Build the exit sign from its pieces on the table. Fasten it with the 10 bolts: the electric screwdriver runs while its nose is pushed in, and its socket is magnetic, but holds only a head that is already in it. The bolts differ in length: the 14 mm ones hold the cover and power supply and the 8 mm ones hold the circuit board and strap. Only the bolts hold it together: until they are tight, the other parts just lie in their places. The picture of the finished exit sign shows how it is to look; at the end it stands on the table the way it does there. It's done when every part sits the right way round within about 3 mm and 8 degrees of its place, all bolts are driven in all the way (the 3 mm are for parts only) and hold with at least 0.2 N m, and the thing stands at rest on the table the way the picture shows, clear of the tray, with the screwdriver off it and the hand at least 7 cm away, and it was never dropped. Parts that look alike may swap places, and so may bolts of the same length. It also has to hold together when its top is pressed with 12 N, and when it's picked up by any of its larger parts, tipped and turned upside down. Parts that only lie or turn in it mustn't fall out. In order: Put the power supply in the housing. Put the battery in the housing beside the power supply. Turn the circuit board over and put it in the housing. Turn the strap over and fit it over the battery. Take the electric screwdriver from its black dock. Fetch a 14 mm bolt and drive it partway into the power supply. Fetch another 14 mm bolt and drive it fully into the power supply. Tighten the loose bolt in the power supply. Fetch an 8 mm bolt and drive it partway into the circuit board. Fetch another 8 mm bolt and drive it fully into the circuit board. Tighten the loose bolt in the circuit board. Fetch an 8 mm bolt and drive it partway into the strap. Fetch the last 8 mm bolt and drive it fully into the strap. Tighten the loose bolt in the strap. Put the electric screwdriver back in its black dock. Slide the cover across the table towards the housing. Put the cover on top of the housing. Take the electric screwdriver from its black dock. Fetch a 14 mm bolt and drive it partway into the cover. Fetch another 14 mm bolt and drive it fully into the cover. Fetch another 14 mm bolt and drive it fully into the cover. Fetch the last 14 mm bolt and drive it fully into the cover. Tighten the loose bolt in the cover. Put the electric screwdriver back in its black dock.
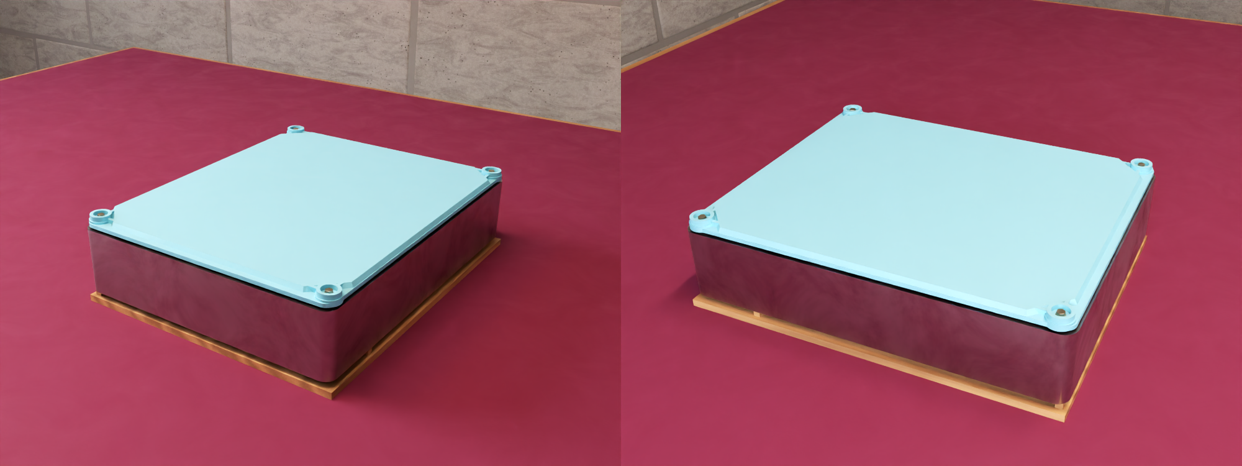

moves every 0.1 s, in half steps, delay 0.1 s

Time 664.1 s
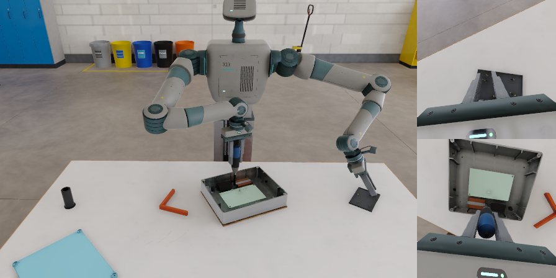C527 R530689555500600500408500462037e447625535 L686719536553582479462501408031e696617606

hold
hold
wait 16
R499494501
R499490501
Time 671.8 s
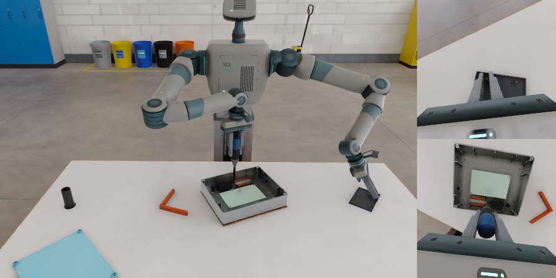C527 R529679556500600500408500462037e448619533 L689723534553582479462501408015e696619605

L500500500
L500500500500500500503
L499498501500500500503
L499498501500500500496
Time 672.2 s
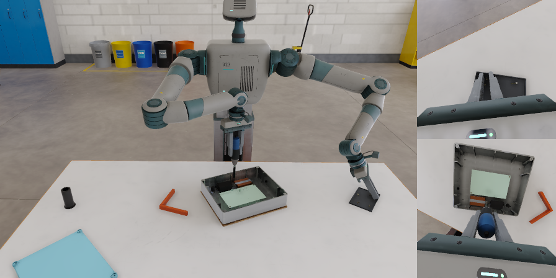C527 R529679556500600500408500462037e448619533 L689723534553582479462501408016e696619605

L499496501500500500497
hold
hold
hold
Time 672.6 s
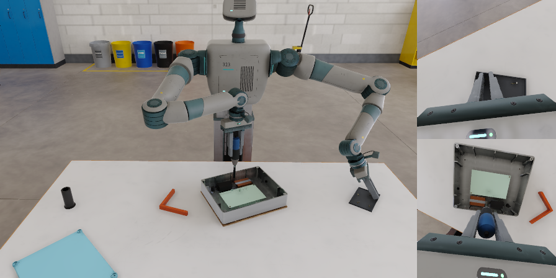C527 R529679556500600500408500462037e448619533 L689723534553582479462501408015e696619605

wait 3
L499498501500500500503
hold
L499498501500500500496
L497498503499500499497
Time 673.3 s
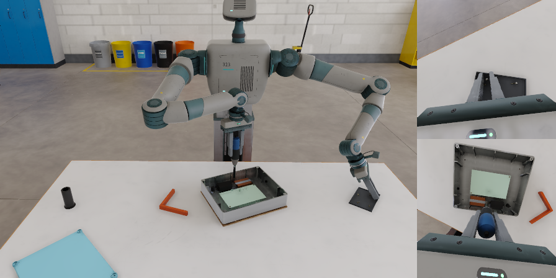C527 R529679556500600500408500462037e448619533 L689723534553582479462501408018e696619605

hold
L497498503500500500497
L499496501500500500497
L499496501500500500497
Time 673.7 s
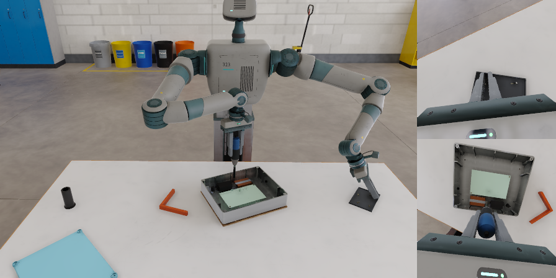C527 R529679556500600500408500462037e448619533 L689723534553582479462501408009e696619605

hold
L499498501500500500497
hold
hold
L489494500500500500507
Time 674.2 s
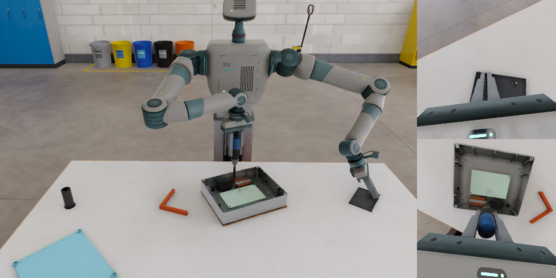C527 R529679556500600500408500462037e448619533 L689723534553582479462501408005e696619605

L475488497
L462488493
L456492490
L460496492
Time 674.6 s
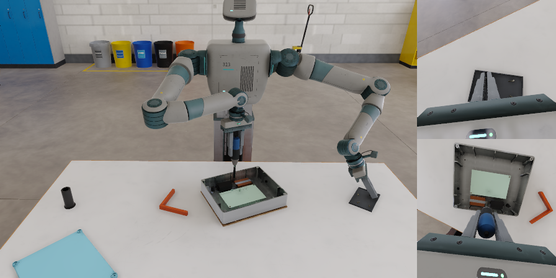C527 R529679556500600500408500462037e448619533 L686722533553582479462501408006e695620603

L469496495
L482498499
L489500500
L494500503
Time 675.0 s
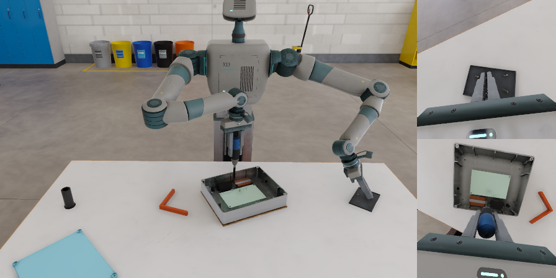C527 R529679556500600500408500462037e448619533 L680722532553582479462501407006e694622601

hold
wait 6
L499498501
L499500501
hold
